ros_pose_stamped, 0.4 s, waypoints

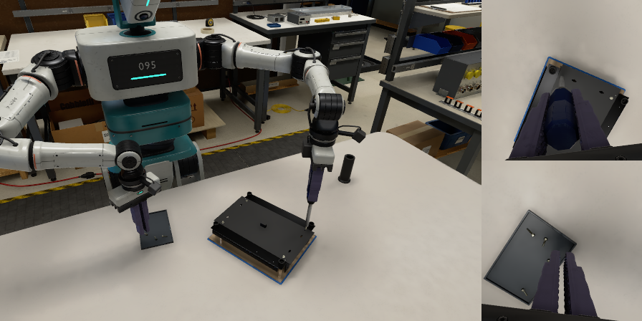R 357 -114 65, 0 0 -100, 35 -94 0, 7. L 549 329 198, 1 0 -100, 86 -51 1, 29. Base. Camera 1091 -165 782, -74 37 -57, 43 90 2
right_pose: {position: {x: 0.3571, y: -0.1137, z: 0.0653}, orientation: {x: 0.984, y: 0.177, z: -0.003, w: 0.002}}
right_gripper: {position: 0.0071}
left_pose: {position: {x: 0.5493, y: 0.3287, z: 0.1980}, orientation: {x: 0.867, y: 0.497, z: 0.002, w: 0.002}}
left_gripper: {position: 0.0286}
base: {forward: 0.0000, left: 0.0000, turn_left: 0.000}

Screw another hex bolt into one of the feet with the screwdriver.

right_pose: {position: {x: 0.3467, y: -0.0858, z: 0.0482}, orientation: {x: 0.999, y: 0.055, z: 0.001, w: 0.000}}
right_gripper: {position: 0.0085}
left_pose: {position: {x: 0.5492, y: 0.3286, z: 0.1990}, orientation: {x: 0.868, y: 0.497, z: 0.001, w: 0.003}}
left_gripper: {position: 0.0000}
base: {forward: 0.0001, left: 0.0000, turn_left: 0.000}
